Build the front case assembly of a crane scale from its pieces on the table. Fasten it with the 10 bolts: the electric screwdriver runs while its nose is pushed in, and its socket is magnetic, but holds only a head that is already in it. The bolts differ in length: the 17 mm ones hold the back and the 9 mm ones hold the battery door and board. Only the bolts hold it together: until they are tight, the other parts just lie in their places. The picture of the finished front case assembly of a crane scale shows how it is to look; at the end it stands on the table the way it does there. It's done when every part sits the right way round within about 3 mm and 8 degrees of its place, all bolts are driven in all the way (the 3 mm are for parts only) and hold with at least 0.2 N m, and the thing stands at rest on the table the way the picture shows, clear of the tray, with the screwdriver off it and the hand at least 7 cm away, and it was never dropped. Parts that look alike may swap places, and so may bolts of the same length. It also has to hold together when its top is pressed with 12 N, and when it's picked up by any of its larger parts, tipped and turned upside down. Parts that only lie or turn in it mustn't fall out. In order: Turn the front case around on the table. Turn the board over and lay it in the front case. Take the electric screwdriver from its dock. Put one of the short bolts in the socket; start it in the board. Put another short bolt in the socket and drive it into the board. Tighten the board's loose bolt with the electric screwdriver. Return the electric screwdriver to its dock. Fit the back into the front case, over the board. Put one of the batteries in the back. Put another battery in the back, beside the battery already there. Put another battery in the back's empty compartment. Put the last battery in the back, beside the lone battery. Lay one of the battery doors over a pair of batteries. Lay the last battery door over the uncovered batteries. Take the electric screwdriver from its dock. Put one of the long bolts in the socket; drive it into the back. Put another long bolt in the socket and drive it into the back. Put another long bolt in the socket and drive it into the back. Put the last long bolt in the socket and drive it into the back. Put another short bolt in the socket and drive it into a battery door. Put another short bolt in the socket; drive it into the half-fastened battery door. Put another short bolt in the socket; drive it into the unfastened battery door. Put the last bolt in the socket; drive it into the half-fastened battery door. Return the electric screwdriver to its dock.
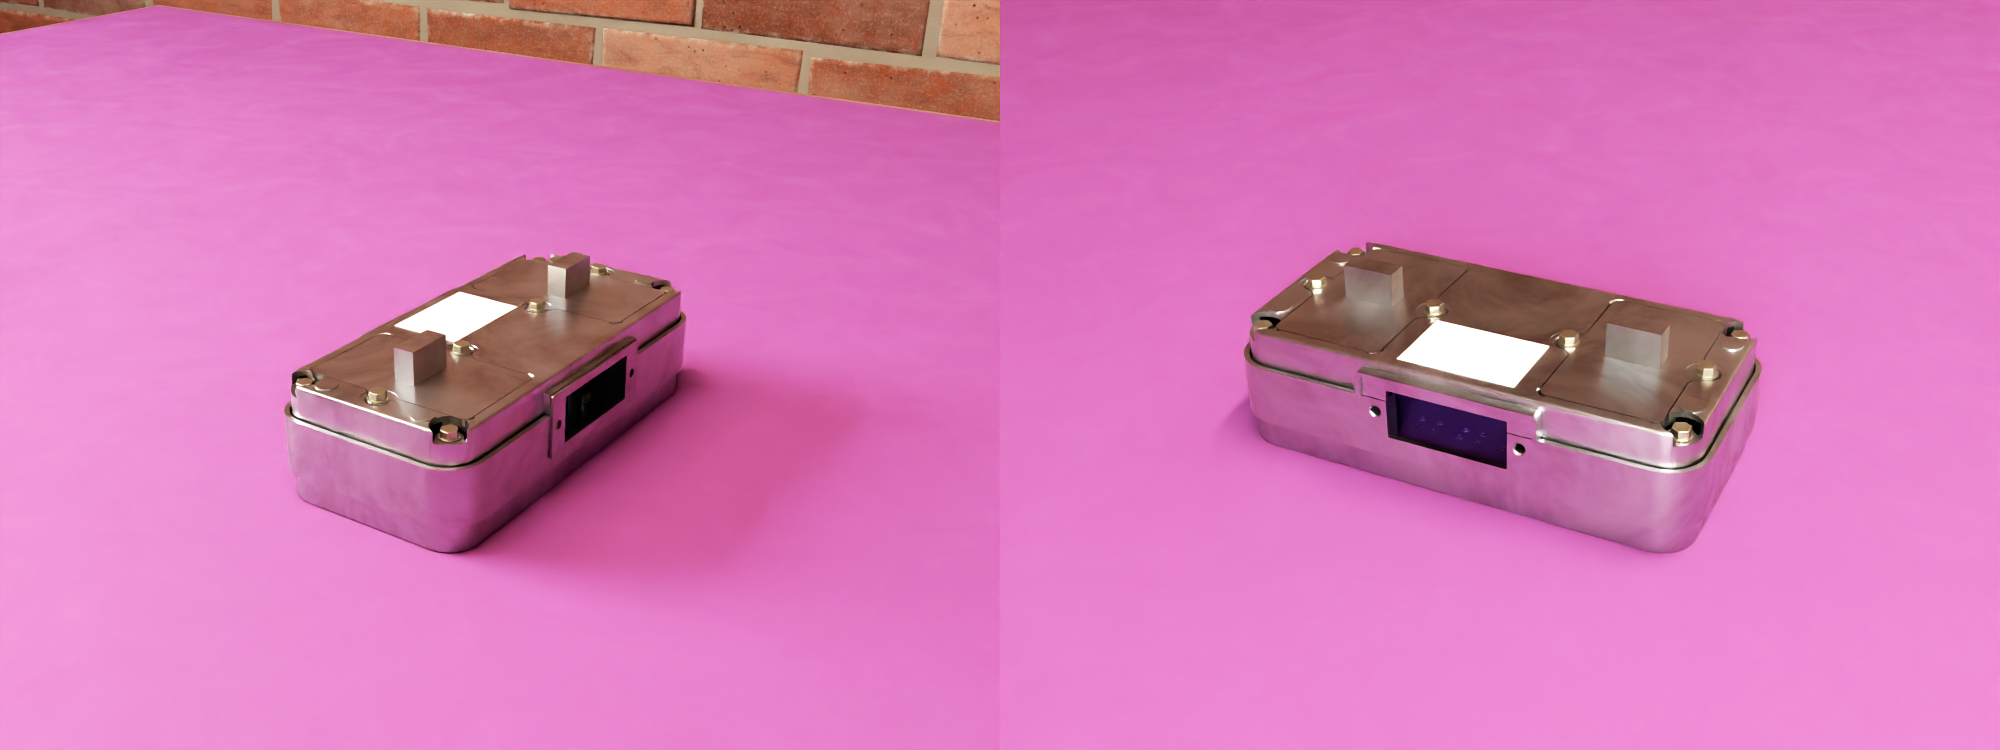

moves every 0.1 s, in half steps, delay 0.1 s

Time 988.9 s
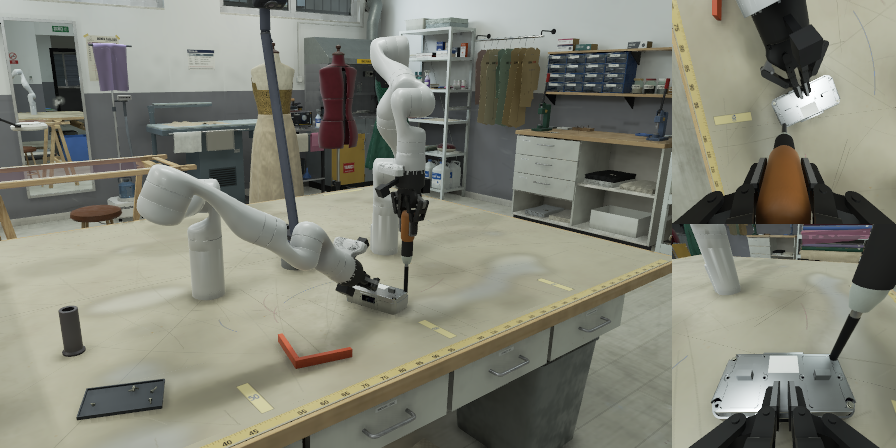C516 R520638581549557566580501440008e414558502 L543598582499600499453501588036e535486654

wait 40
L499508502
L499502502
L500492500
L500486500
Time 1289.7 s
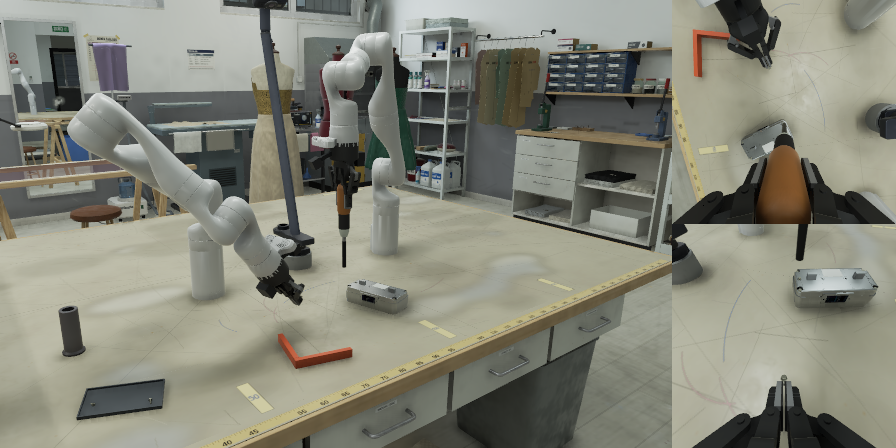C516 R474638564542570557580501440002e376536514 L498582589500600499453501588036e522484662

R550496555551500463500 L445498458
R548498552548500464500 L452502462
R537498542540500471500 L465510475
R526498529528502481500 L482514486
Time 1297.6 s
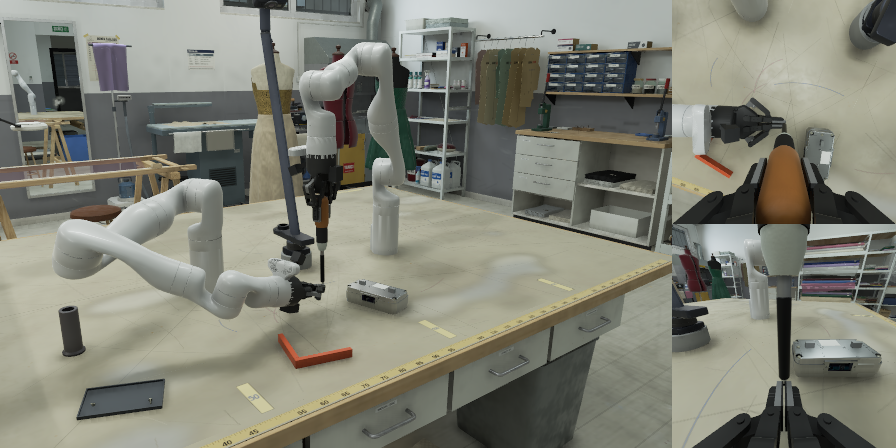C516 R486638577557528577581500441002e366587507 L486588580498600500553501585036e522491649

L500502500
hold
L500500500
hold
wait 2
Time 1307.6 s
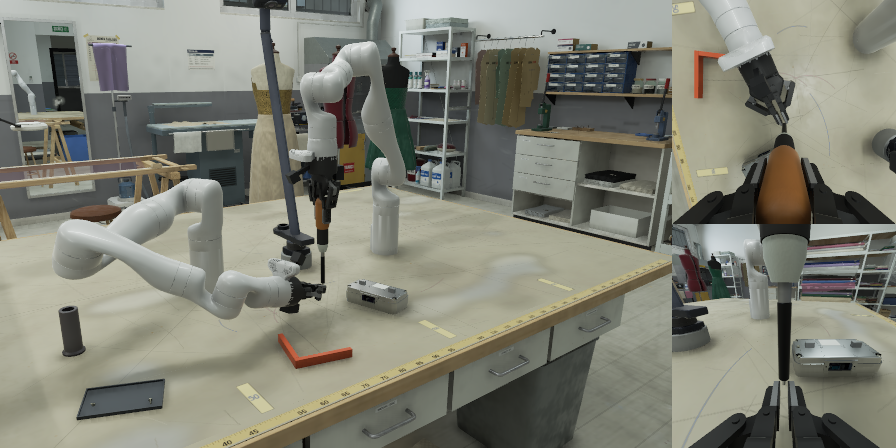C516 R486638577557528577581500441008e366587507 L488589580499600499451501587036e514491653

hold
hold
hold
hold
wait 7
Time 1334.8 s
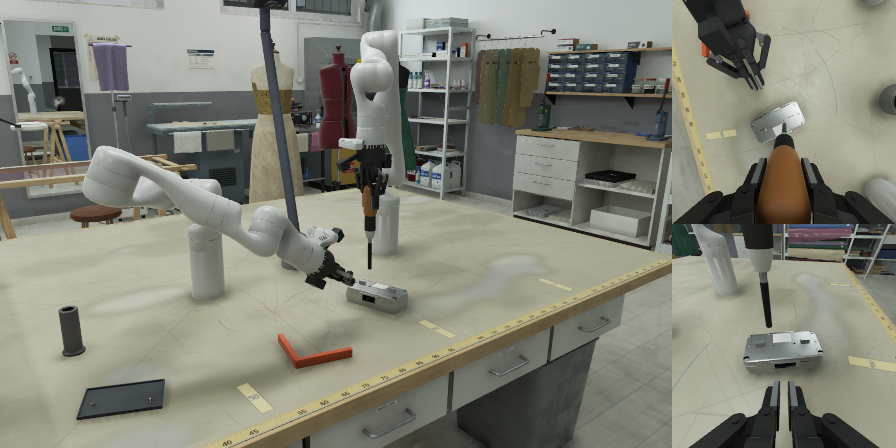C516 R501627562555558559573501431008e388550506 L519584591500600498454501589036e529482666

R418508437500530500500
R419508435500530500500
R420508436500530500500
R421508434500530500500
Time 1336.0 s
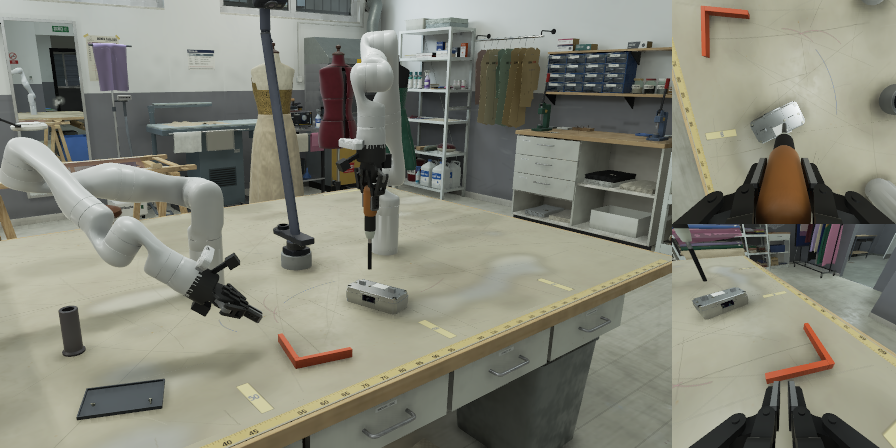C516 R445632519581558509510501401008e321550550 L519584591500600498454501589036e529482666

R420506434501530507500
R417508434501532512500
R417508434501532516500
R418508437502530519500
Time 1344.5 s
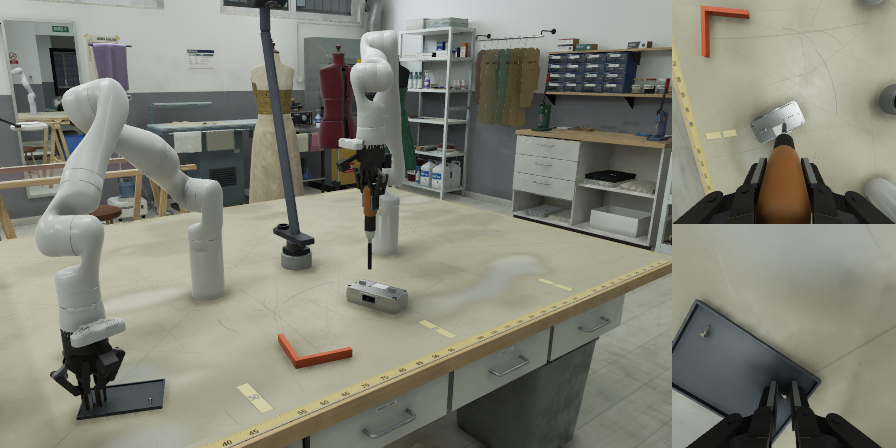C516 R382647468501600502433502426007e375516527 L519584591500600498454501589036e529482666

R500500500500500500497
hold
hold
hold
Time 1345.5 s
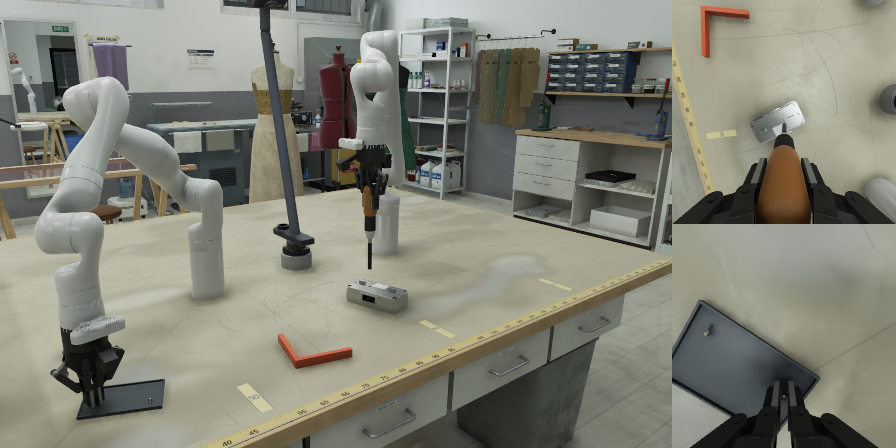C516 R382646468501600502433502426006e375515528 L519584591500600498454501589036e529482666

R517500502
R514500503
R508504502
R504510500
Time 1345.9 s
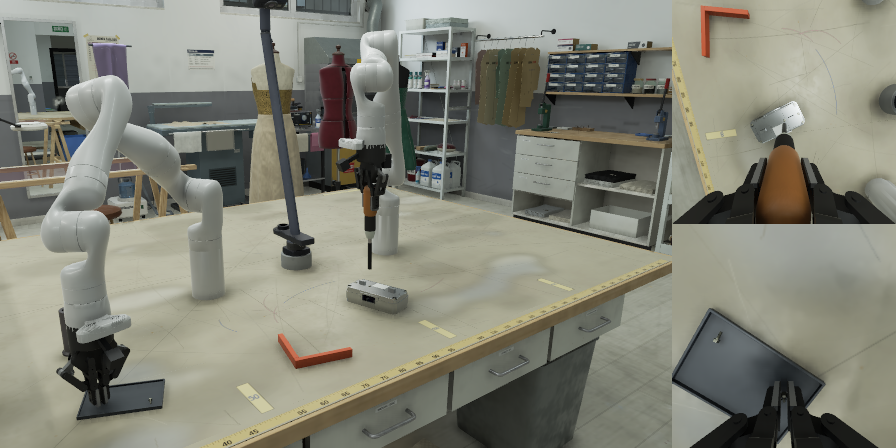C516 R385645469501600502433502426006e377515527 L519584591500600498454501589036e529482666

R500510500
R502506501500500500508
R500502500
hold
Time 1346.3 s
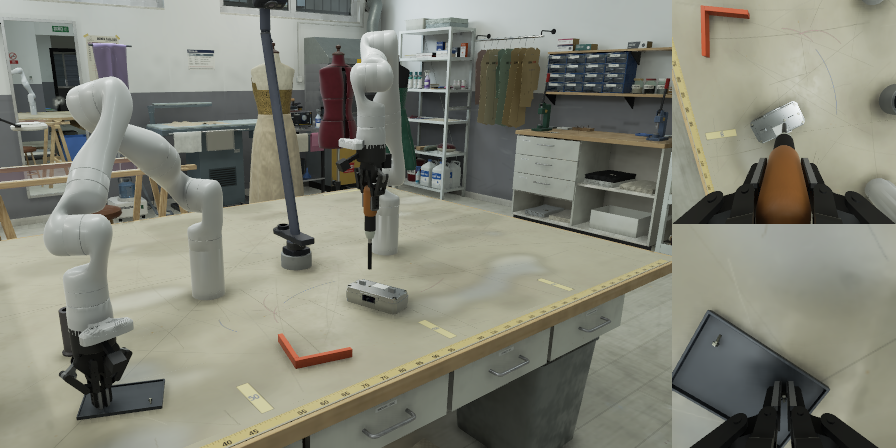C516 R385647469501600502433502426007e377516527 L519584591500600498454501589036e529482666

hold
hold
hold
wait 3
Re531492496
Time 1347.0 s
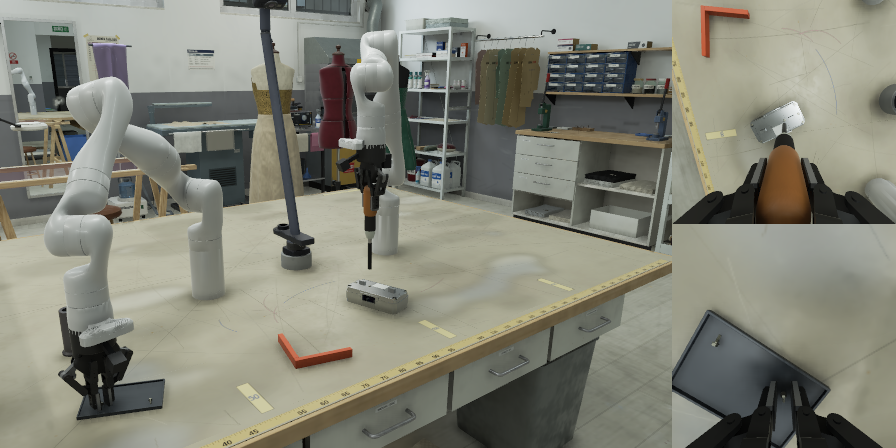C516 R385647469501600502433502426014e377516527 L519584591500600498454501589036e529482666

hold
R500494500
R497484501500500500495
R495474504502500501500
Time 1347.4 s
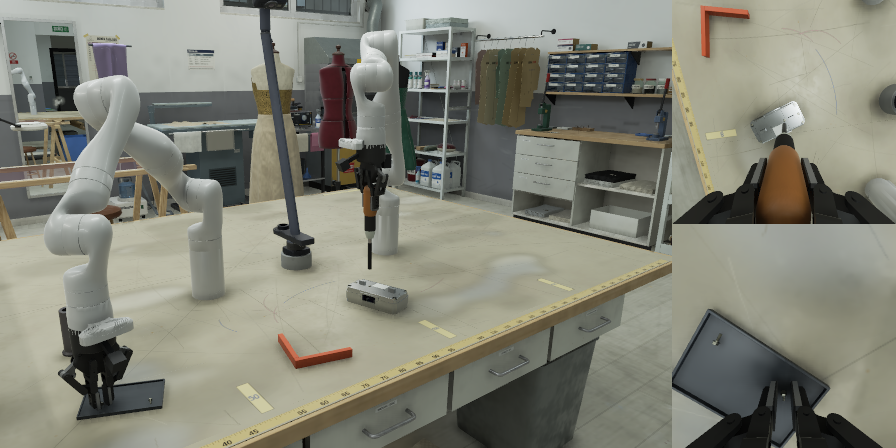C516 R385646469501600502433502426014e381514527 L519584591500600498454501589036e529482666

R487470511503500504500
R482474513503500504505
R485480512503500504500
R491490509
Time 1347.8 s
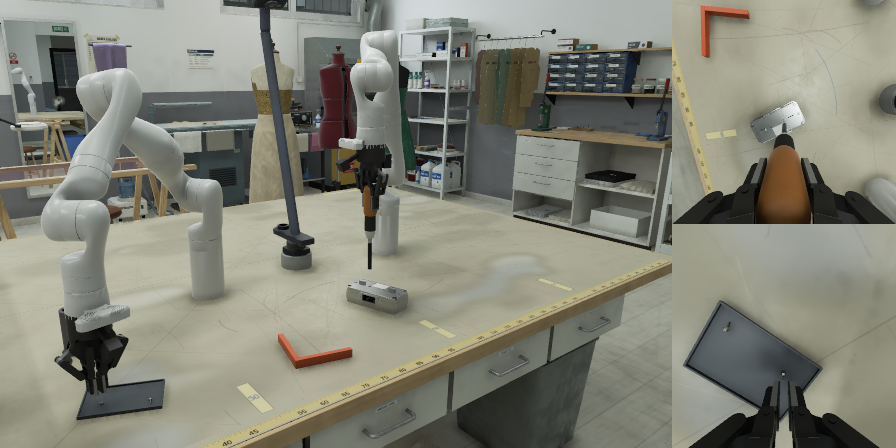C516 R382640471499600504433502426009e381511530 L519584591500600498454501589036e529482666

R496494503
hold
R500500500
hold
hold
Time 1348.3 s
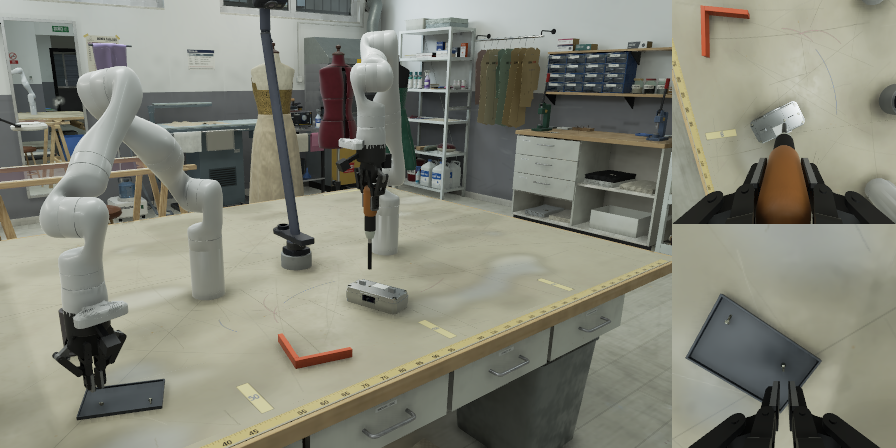C516 R382640472498600504433502426009e382510530 L519584591500600498454501589036e529482666

hold
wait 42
R500506500
R499514502
R501520503
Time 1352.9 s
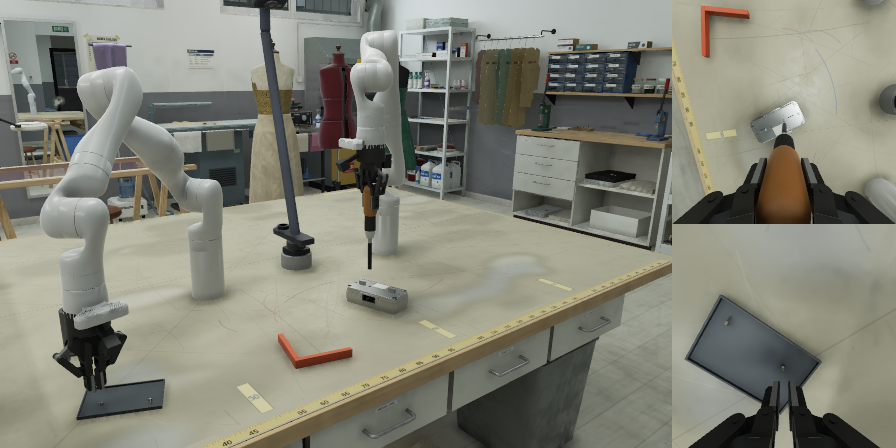C516 R382641472498600504433502426009e381511530 L519584591500600498454501589036e529482666

R500520500500498500500
R501512498
R500506500
hold
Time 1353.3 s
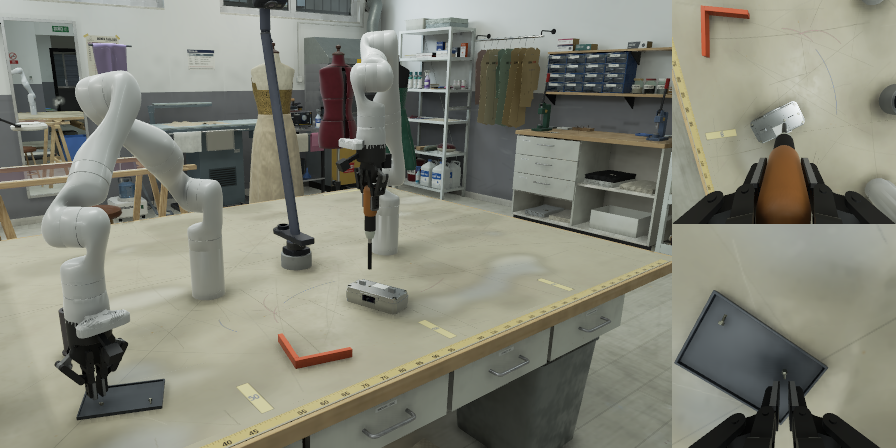C516 R382644472498600504434502425009e381512528 L519584591500600498454501589036e529482666

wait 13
R500502500
R499504502
R499508502
R497512501
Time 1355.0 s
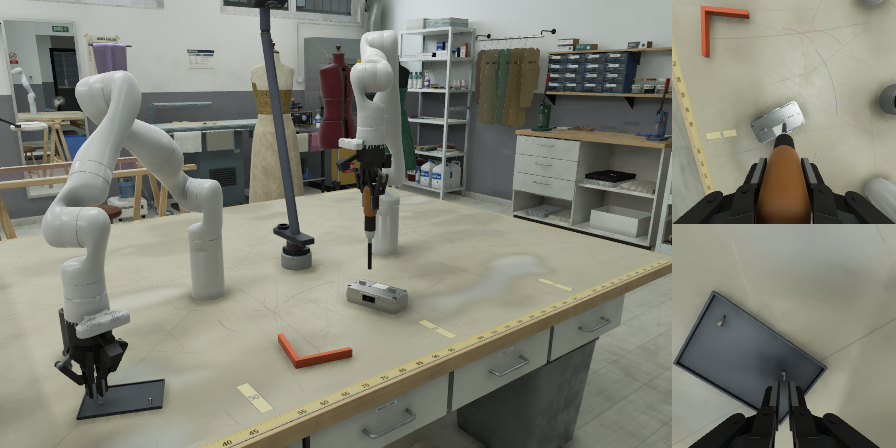C516 R382644472498600504434502425009e381513528 L519584591500600498454501589036e529482666

R500512500
R500510500
R500508500
R500508500
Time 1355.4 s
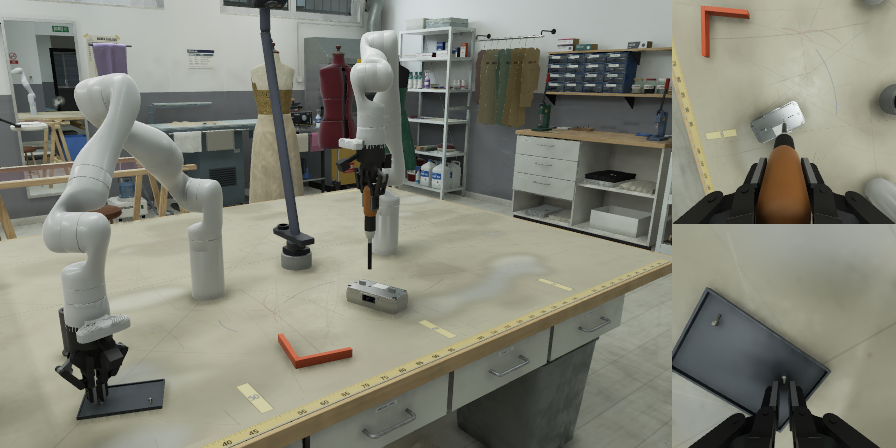C516 R382647472498600504434502425009e381514527 L519584591500600498454501589036e529482666

hold
R500504500
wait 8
R500504500500500500495
hold
hold
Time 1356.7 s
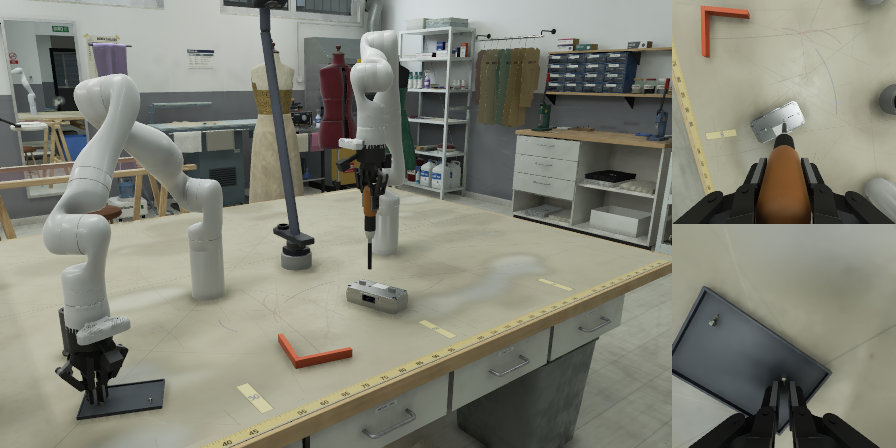C516 R382647472498600504434502425009e381514527 L519584591500600498454501589036e529482666

hold
hold
hold
hold
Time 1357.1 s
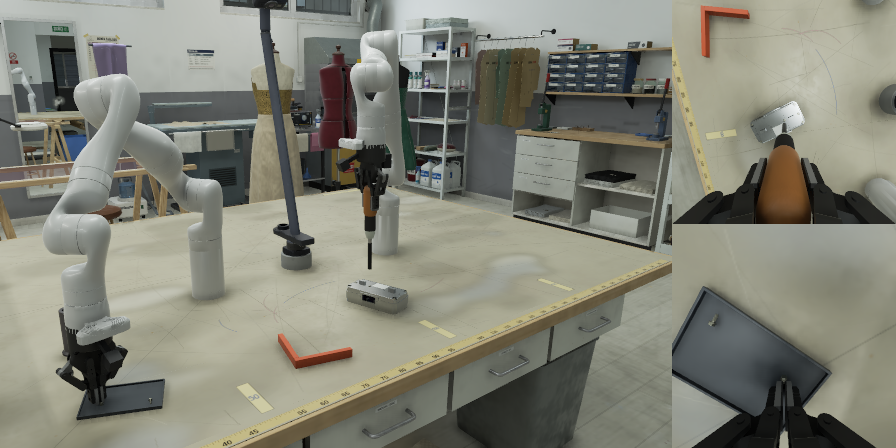C516 R382647472498600504434502425002e381514527 L519584591500600498454501589036e529482666

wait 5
Re513500497
hold
hold
hold
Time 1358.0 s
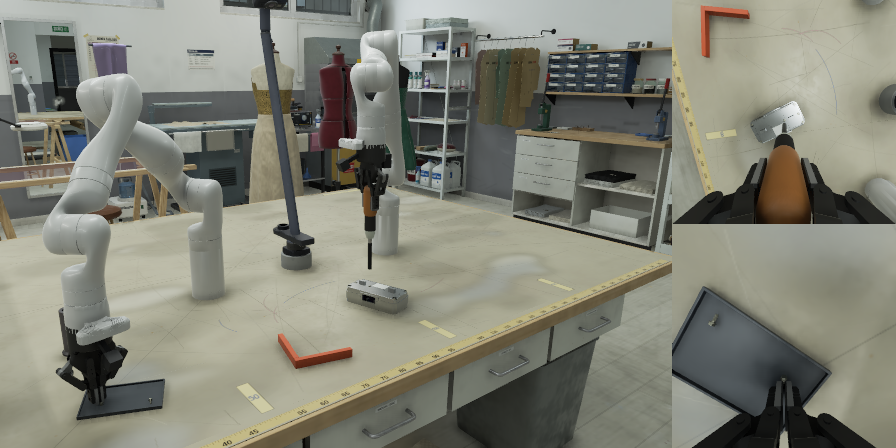C516 R382647472499600504434502425002e382514527 L519584591500600498454501589036e529482666

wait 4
R502500501
R502494501
R500484500
R498472499
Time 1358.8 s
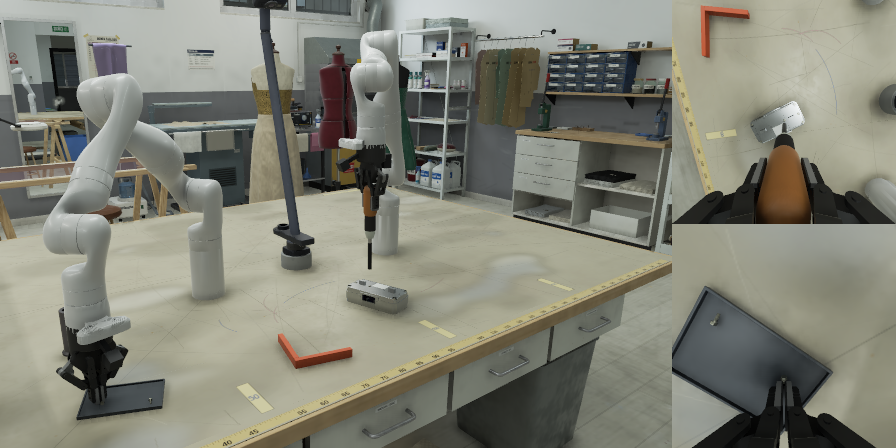C516 R382646472498600504434502425002e383513527 L519584591500600498454501589036e529482666

R500470500
R500474500
R501484498
hold
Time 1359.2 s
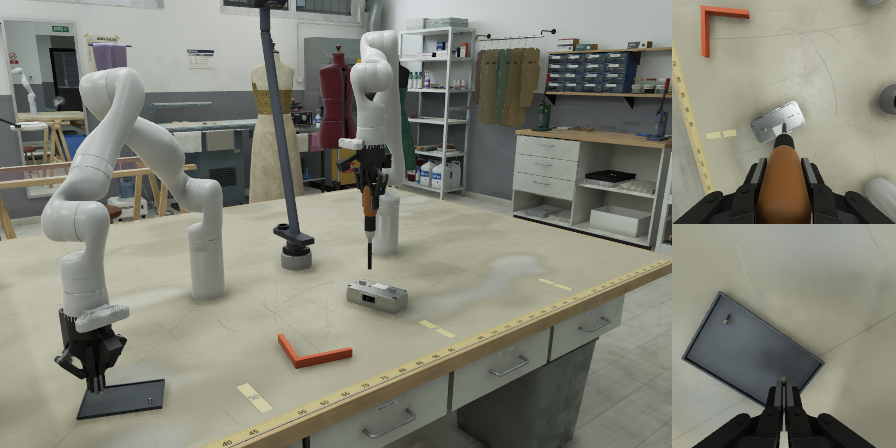C516 R382640472498600504434502425002e383510530 L519584591500600498454501589036e529482666

hold
hold
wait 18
R501492503
R504478505497498496500
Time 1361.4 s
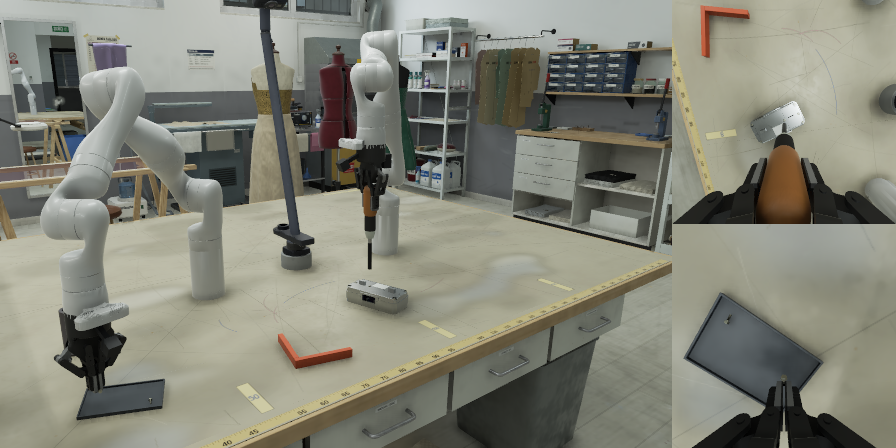C516 R382640472498600504434502425002e383510530 L519584591500600498454501589036e529482666

R519476519490490488500
R540488541481482476500e434466563
R556500556476476467500
R560498558476472463500
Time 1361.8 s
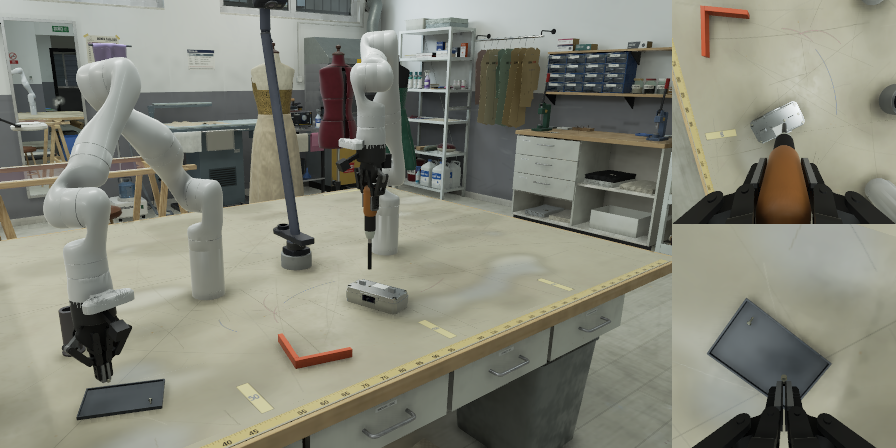C516 R388638478510599496441502419002e372504541 L519584591500600499454501589036e529482666

R564498560477472461500
R563500562479472458500
R564500563480472456500
R567500566482470452500
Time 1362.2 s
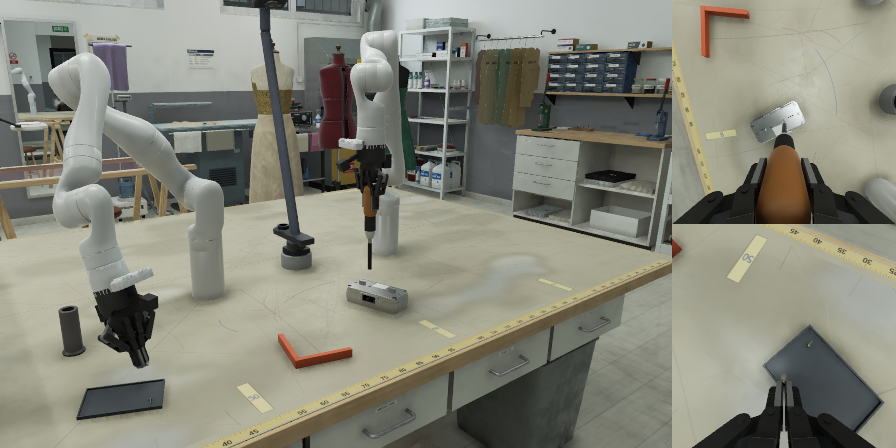C516 R401638490539591485460502408002e347509554 L519584591500600499454501589036e529482666

R573498572482468448500
R576498575487468446500
R578496576490466450500
R578496579493466453500
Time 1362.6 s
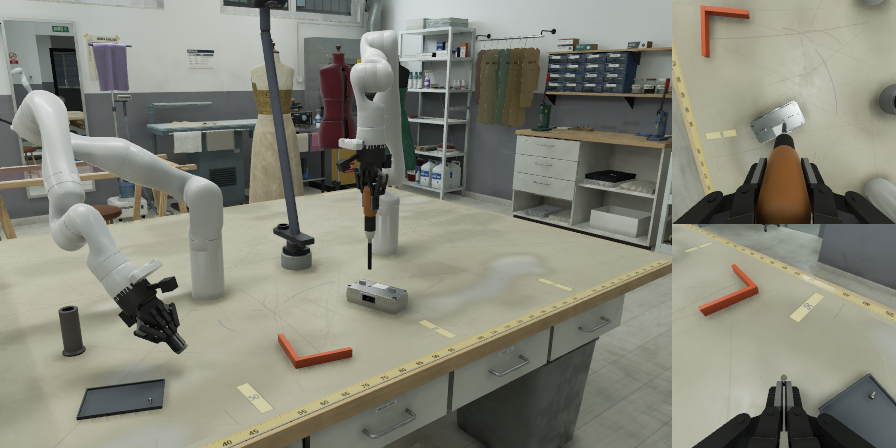C516 R417638505571570489483502401002e319537564 L519584591500600498454501589036e529482666

R576498580497466458500
R574498579501464462500e472622481
R572496578503464468500
R573498581503466472500
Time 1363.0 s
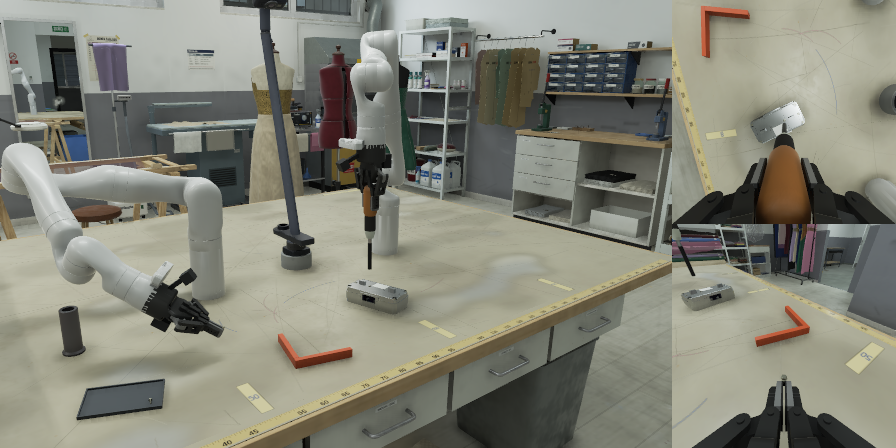C516 R433638521588546508509501400002e312564561 L519584591500600498454502589036e529482666

R574500579505466478500
R572500578505466482500
R573498576505464487500
R570500577505466491500 L489498494
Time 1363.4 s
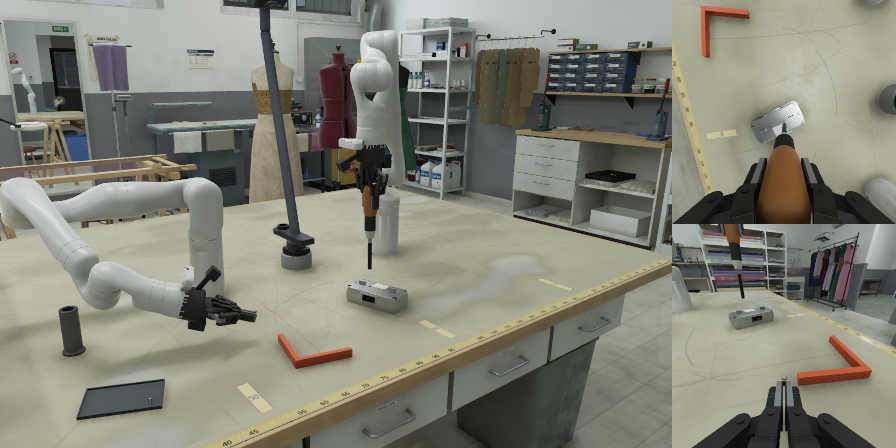C516 R449638538589532532533500406002e318578547 L519584591500600498454501589036e529482666

R570500577503466495500 L476496490
R571502577502466496500 L454494485
R571500575501466498500 L436492480
R569502576500466500500 L418494476
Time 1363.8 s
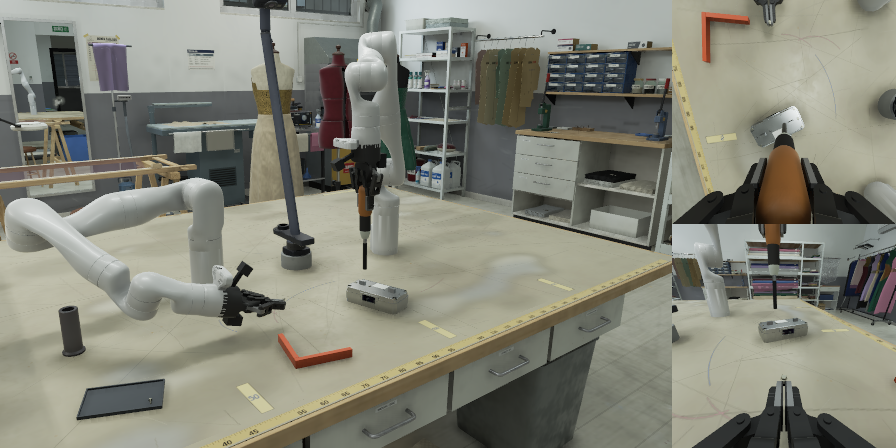C516 R465638555579527555557501418002e334584528 L512583588500600498454501589036e525483663

R568500578499466502500 L411494472499500502500
R563500573500468500500 L413496473
R557502563500472500500 L422500473
R545502548500480500500 L445508480
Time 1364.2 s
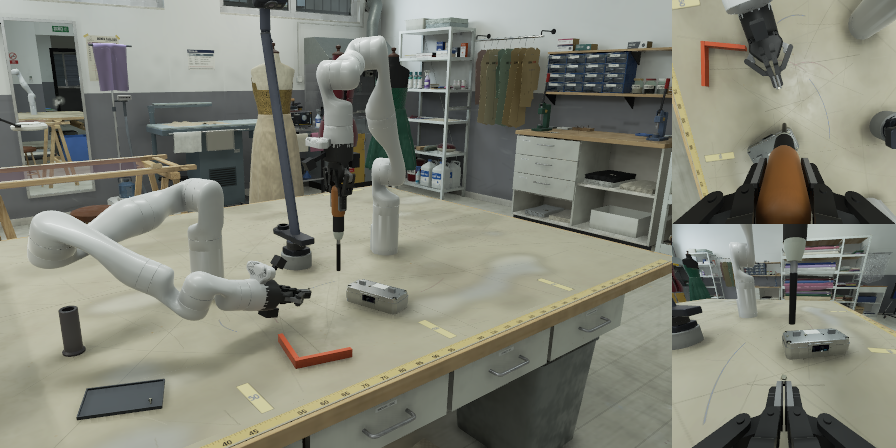C516 R479638571563528572575501434002e358586511 L493582583500600498454501589036e517488656

R532500534500486500500 L468516488
R517500515500492500500 L487514495
R506500505 L496506498
hold
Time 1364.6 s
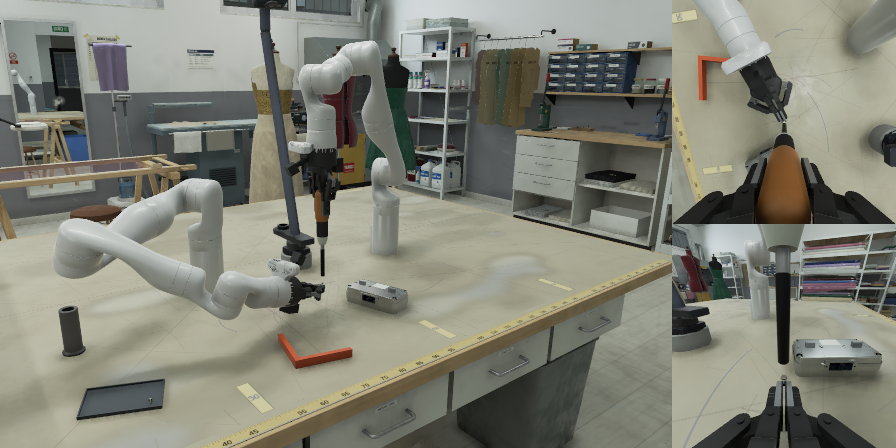C516 R486638577556528578581501442002e367586507 L487585580499600498454501589036e514490653

hold
hold
hold
hold
hold
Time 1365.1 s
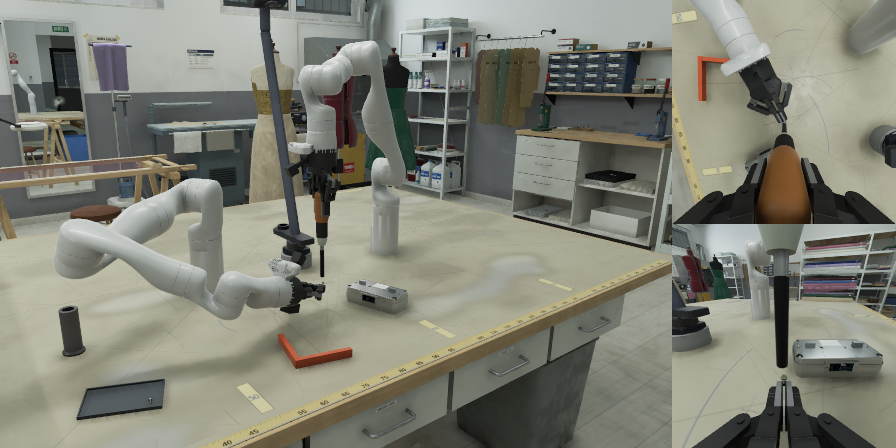C516 R486638577556528578581501442002e367586507 L487585580499600498454501589036e514490653

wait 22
L500498500500504500500
L501500498500518500500
L502500496500530500500
L503500499500534500500
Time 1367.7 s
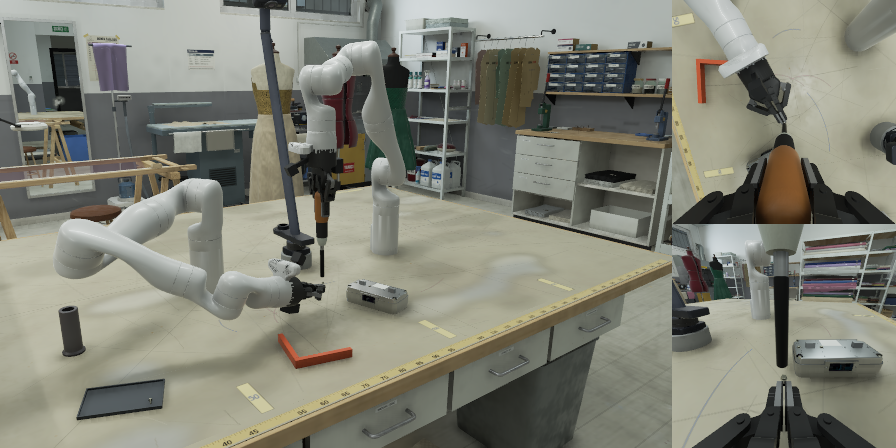C516 R486638577556528578581501441002e367586507 L487585580499600498459501591036e515490653

L500500500500534500500
L499500502500534500500
L500500500500534500500
L500500500500534500500
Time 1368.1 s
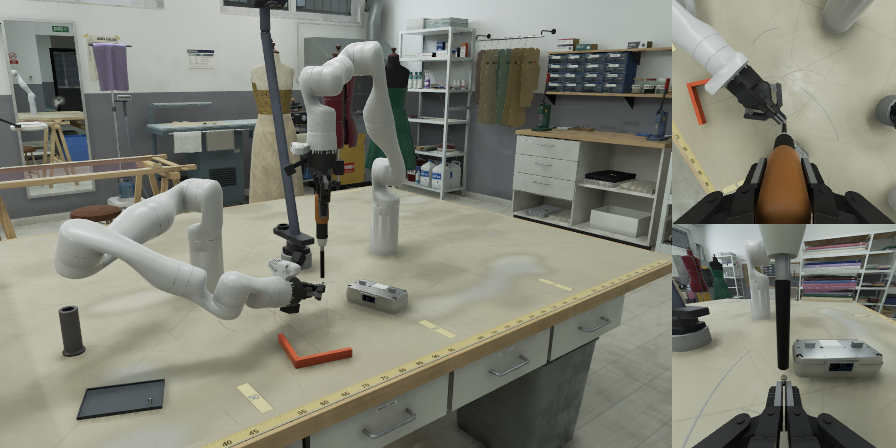C516 R486638577556528578581501442002e367586507 L487586580499600499487501599036e517490652

L500500500500534500500
L500500500500534500500
L500500500500534500500
L500500500500534500500
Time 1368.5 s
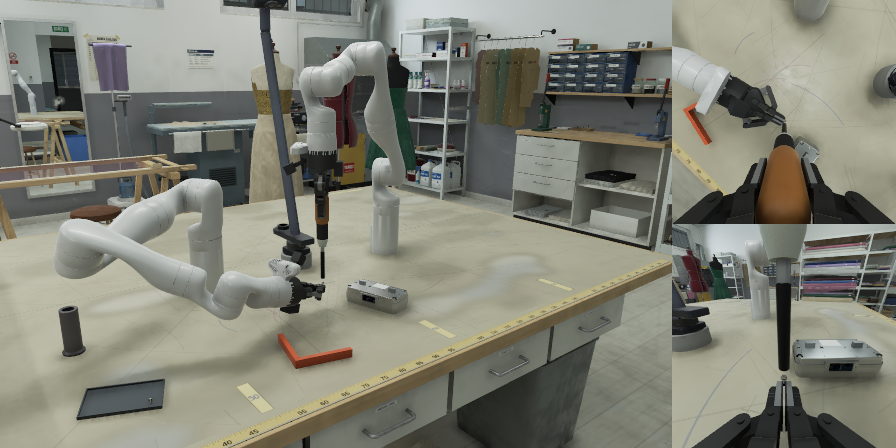C516 R486638577556528578581501441002e367586507 L487586580499600499513501599036e518490651

L500500500500534500500
L500500500499534502500
L500500500499536502500
L500500500500534500500
